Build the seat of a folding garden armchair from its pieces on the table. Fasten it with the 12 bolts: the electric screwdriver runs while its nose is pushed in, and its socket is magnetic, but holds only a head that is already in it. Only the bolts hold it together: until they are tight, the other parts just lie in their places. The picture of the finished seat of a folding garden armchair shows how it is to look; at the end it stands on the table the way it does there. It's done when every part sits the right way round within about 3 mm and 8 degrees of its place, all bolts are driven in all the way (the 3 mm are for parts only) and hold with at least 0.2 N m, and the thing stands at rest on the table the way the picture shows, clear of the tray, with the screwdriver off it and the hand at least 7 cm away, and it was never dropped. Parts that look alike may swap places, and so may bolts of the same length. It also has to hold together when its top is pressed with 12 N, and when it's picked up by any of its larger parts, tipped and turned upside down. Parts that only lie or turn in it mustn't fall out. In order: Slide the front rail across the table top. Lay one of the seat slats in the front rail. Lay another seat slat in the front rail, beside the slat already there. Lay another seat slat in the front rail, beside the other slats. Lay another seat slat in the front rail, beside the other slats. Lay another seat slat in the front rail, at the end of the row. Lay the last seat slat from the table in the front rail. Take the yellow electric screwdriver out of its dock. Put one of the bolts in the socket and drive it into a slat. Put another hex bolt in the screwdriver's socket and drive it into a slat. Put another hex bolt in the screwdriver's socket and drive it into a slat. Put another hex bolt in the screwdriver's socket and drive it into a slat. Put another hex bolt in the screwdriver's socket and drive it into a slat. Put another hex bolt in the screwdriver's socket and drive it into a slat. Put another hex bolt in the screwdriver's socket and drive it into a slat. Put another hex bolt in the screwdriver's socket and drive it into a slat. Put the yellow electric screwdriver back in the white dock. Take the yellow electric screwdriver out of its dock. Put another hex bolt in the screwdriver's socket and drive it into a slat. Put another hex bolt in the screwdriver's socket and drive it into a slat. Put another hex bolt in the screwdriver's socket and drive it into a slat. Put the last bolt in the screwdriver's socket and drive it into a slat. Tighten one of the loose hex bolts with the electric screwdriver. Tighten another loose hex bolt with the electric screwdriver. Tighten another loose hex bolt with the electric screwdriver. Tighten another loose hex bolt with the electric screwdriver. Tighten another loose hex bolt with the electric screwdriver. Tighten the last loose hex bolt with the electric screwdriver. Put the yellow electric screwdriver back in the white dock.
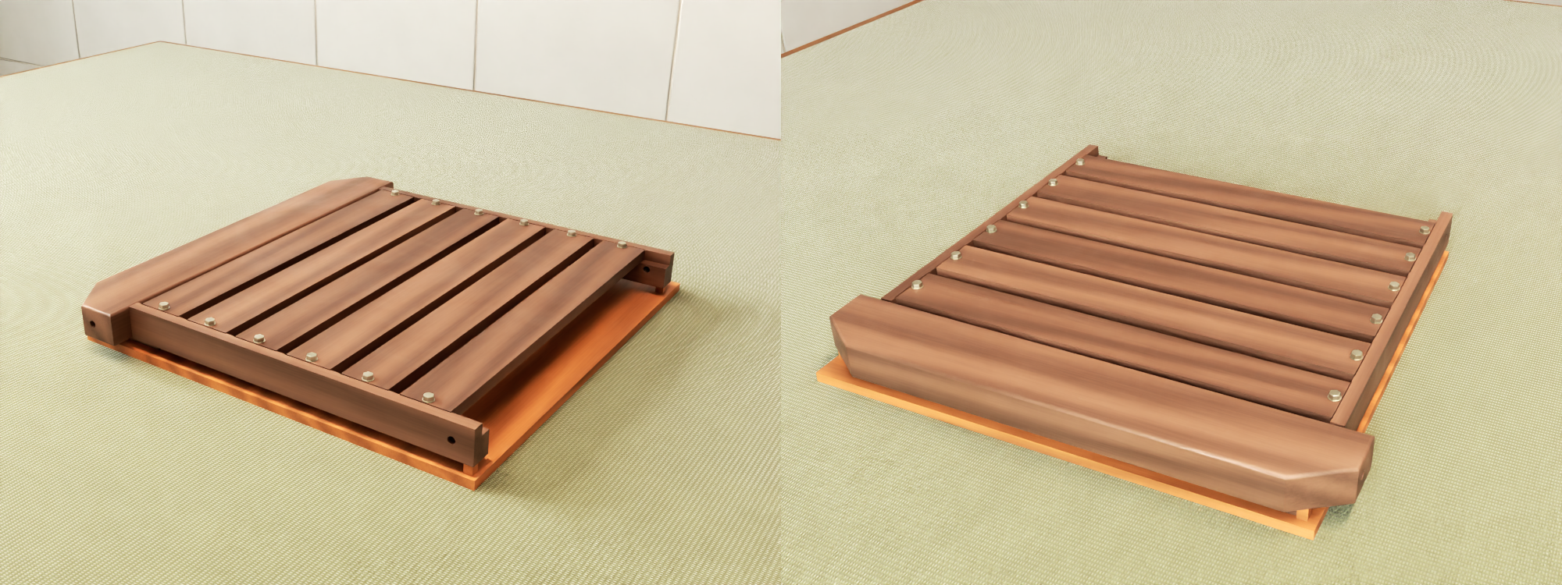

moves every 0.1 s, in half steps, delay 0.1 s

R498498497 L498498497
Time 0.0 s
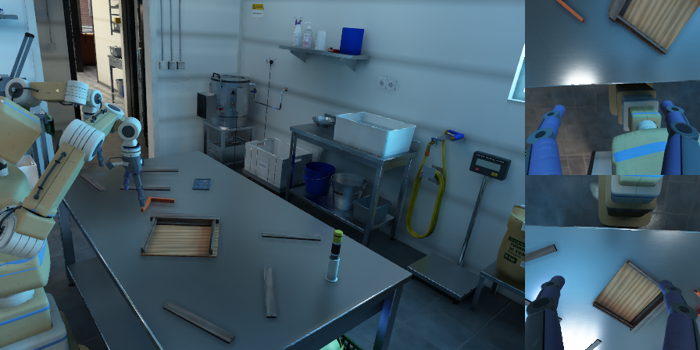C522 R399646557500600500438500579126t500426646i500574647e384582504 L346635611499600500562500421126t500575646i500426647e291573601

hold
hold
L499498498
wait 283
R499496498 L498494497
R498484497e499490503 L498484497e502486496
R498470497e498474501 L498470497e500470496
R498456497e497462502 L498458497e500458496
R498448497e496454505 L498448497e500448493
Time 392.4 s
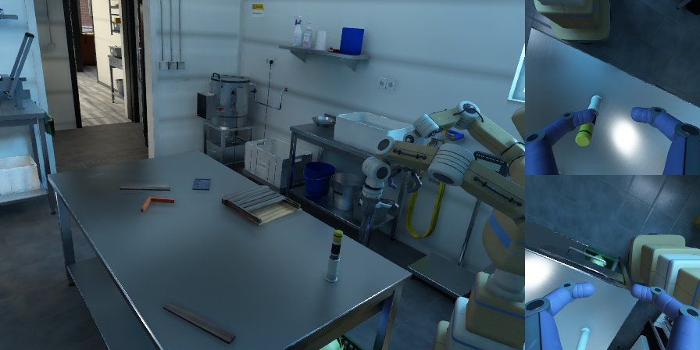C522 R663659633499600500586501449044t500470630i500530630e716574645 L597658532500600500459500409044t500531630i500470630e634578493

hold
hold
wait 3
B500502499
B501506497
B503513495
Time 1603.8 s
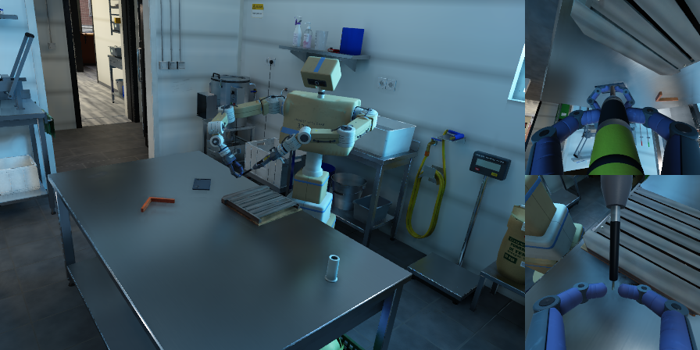C522 R486699744561576480469500405013t500485630i500514630e458628808 L508678737427565521477506403025t500522630i500480631e614624718

R456474513499494513500 L551470479502496492500
R436486519497486525500t500501500i500499500e499450484 L564472471505492485500
R420498523498482534500 L576480456505488478500
R410500522499480539500t500502500i500498500e505452478 L586484445508486471500
R411504524501478539500i500498499 L588490441507484467500
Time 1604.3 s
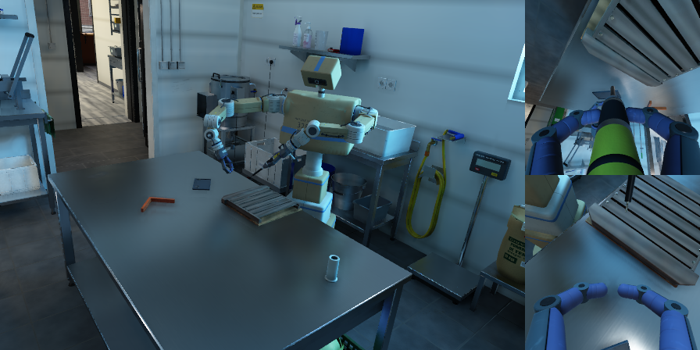C522 R469696748548586483479493402012t500486630i500514630e458618808 L523672729434573518484511402025t500522630i500480631e623618712

R408502523502476541500t500503499i500496498 L587490440507482467500
R409502525505476542500t500503499i500496498 L586490438505480466500
R412502523506476539500t500502499 L586492438505478466500
R417502522508478538500t500502499i500497499 L588492437502478466500
R424504522506478536500t500501500i500498500 L589492439502478466500e505454504
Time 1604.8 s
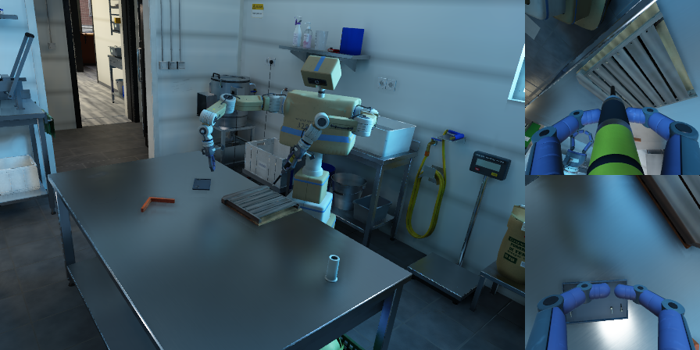C522 R444697754519598494503493400004t500489629i500510629e459611803 L546672713455589513506517402025t500522630i500480631e630608709

R441502519507482529500t500502500i500498500e506494484 L588490441501478468500e504442507
R458502515506488520500t500499502i500502503 L589488443500476467500e501436513
R477498505503492512500i500503502 L589488443498476468500e495440515
Rt500498501 L588492444497476469500e490450518
L584492446495476470500e484456520
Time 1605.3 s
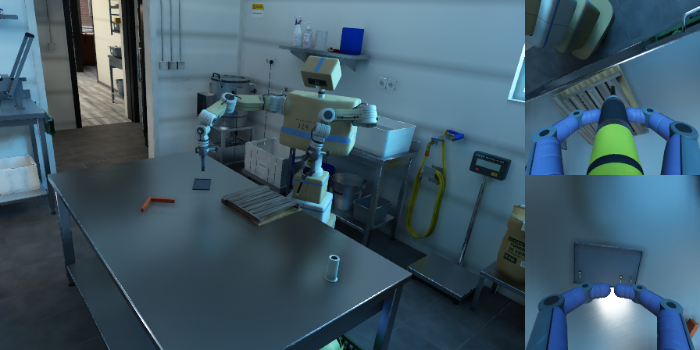C522 R431699758502600499516499401004t500489630i500510630e460610800 L568670697480598506530512405025t500522630i500480631e633594710

L581494448493478471500
L566492455495482477500
L551496468496486483500e480488513
L528498485496492490500
L514496496
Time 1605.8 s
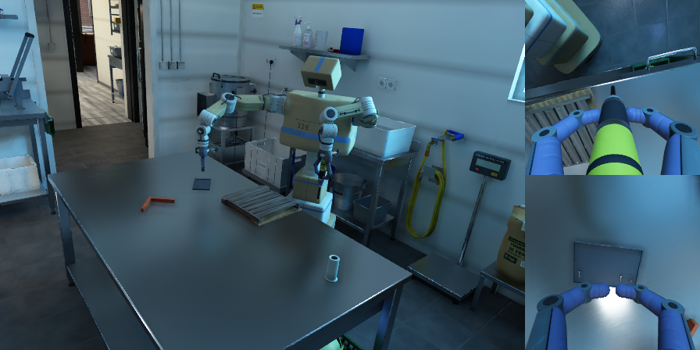C522 R431699757501600499516499401006t500489630i500511630e460610800 L585670685499600501547501412025t500522630i500481631e631587713

hold
hold
hold
hold
hold
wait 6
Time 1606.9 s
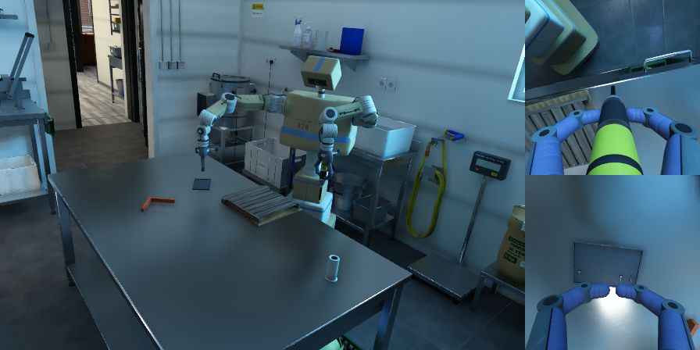C522 R431699758501600499516499401006t500489630i500511630e460610800 L586670684500600500547500412025t500522630i500480631e631586714

hold
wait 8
B498495495
B493485484
B486473471
B481464462
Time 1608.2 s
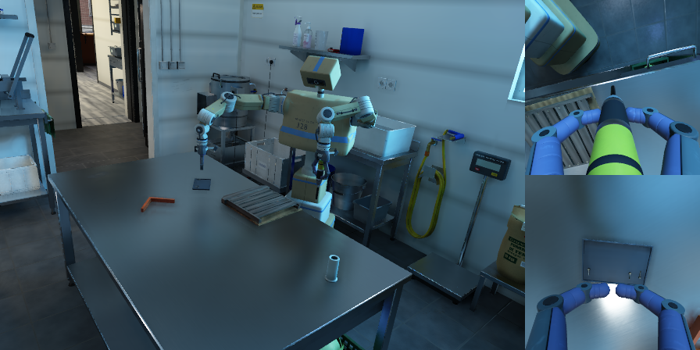C522 R428698765501600500513500401006t500489630i500511630e458610805 L580670687500600500544500410025t500522630i500481631e627586715

B479460457
B481463460
B485470468
R510494496501500502500 B491482480
hold
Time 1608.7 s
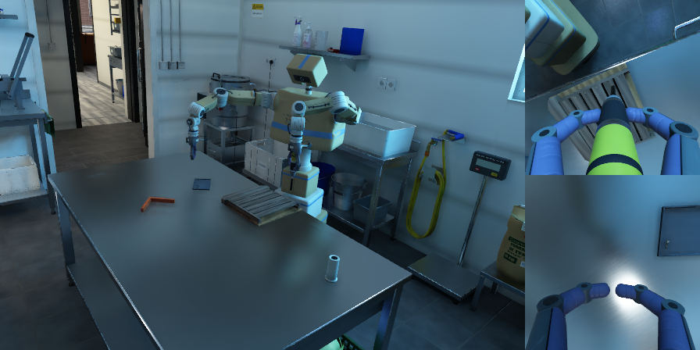C522 R410699804501600499499499400006t500489630i500511630e446609839 L550669707500600500532499405025t500522630i500480631e601586728

hold
hold
hold
hold
hold
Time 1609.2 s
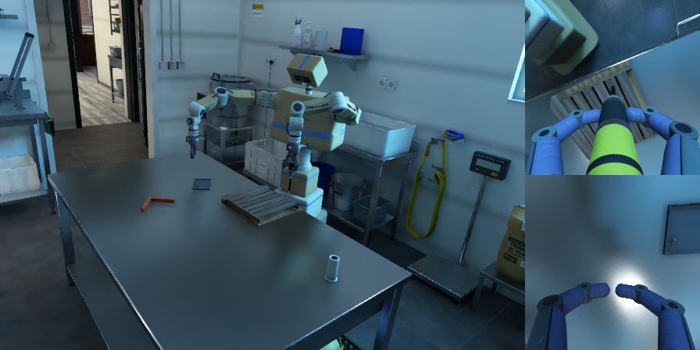C522 R410699805501600499499499400006t500489630i500511630e445609843 L550670707500600500532500405025t500522630i500480631e599586729

hold
hold
hold
hold
hold
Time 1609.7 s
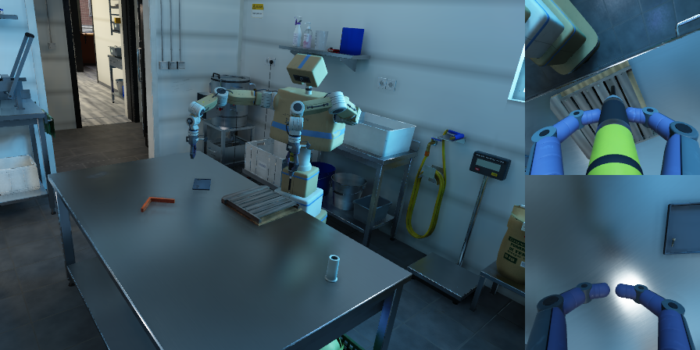C522 R410699806501600499499499400006t500489630i500511630e445609843 L550670707500600500532500405025t500522630i500480631e599586729

hold
hold
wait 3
L506508506
L509522511502500499500
L510524512
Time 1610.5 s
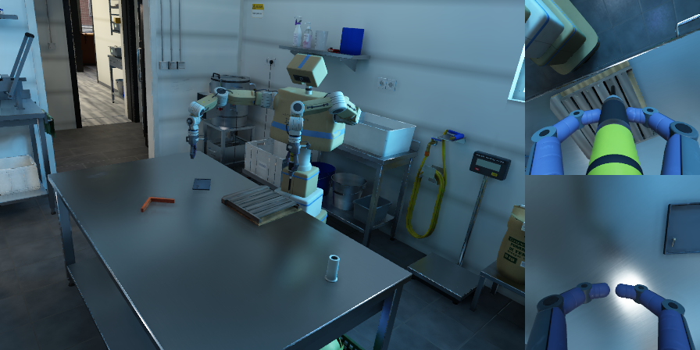C522 R410699806501600499499499400006t500489630i500511630e445609843 L550671708500600500532500405025t500522630i500480631e599586729

L508518509
L506510506
L504506502
L504502502
L504502502
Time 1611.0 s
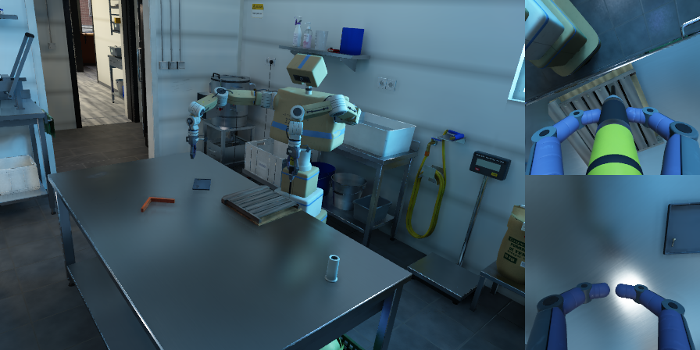C522 R410699806501600499499499400006t500489630i500511630e445609843 L551676709501600501532500405025t500522630i500480631e600589727

L504502502
L504502502
hold
hold
hold
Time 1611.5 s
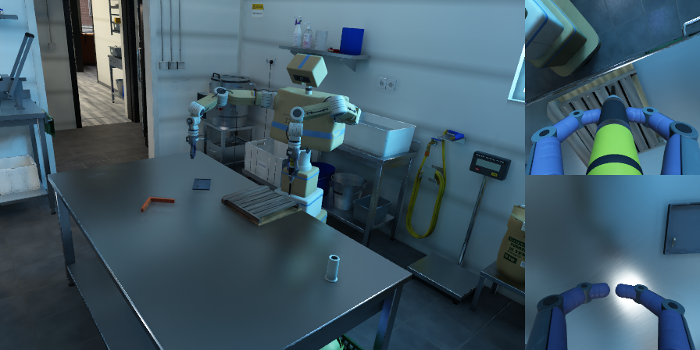C522 R410699806501600499499499400006t500489630i500511630e445609843 L551677709501600501532500405025t500522630i500480631e600590727

hold
hold
hold
hold
hold
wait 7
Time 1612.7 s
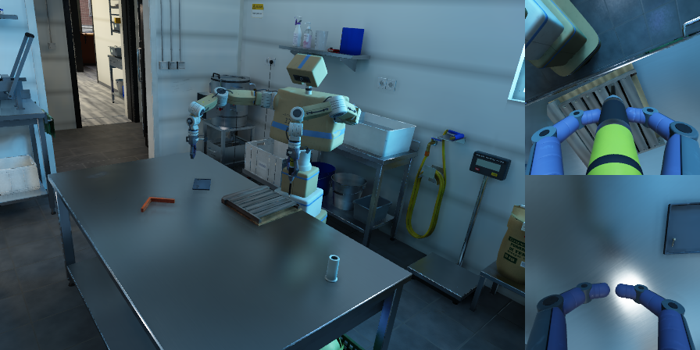C522 R410699806501600499499499400006t500489630i500511630e445609843 L551677709501600501532500405025t500522630i500480631e600590727

hold
hold
hold
Li500530478
hold
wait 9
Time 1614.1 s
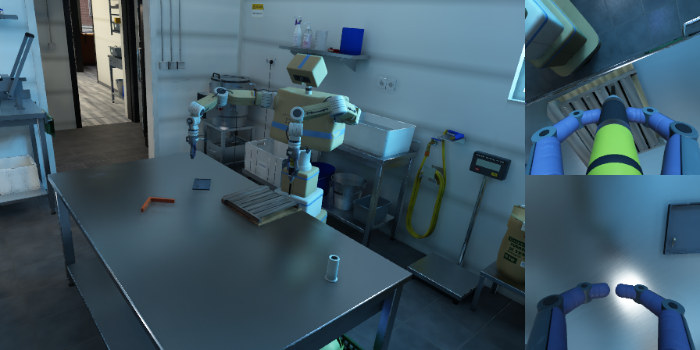C522 R410699806501600499499499400006t500489630i500511630e445609843 L551677709501600501532500405025t500522630i500480631e600590727

hold
hold
hold
hold
hold
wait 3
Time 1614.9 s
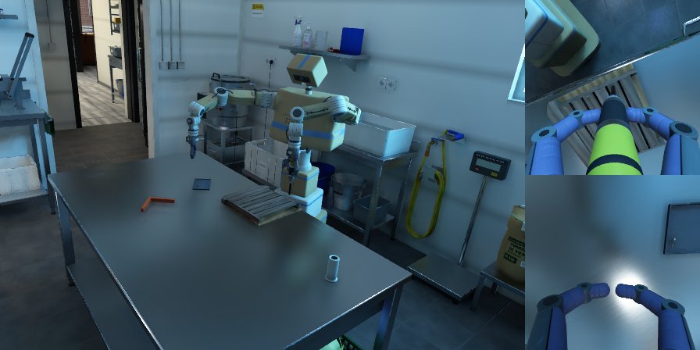C522 R410699806501600499499499400006t500489630i500511630e445609843 L551677709501600501532500405025t500522630i500480631e600590727

L504500502
L504504502
L504508502
L504510502
L504508502
L504506502
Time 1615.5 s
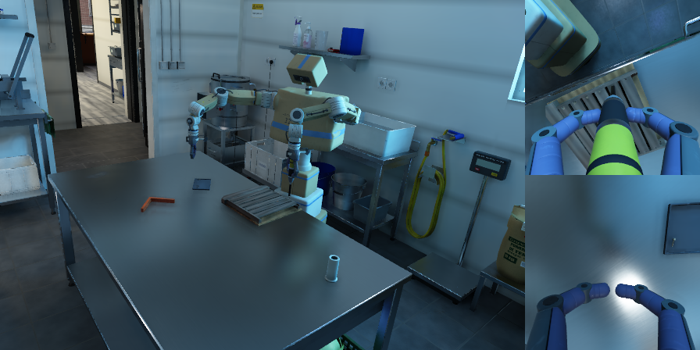C522 R410699806501600499499499400006t500489630i500511630e445609843 L551679710501600501532500405025t500522630i500480631e599591727

L504502502
L504502502
hold
L501498502
hold
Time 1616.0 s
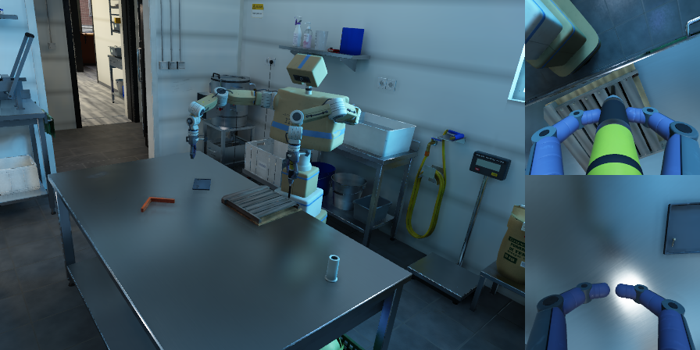C522 R410699806501600499499499400006t500489630i500511630e445609843 L551681710501600501532500405025t500522630i500480631e599593726

L503496501
L504496500
L507496500
hold
L505496504
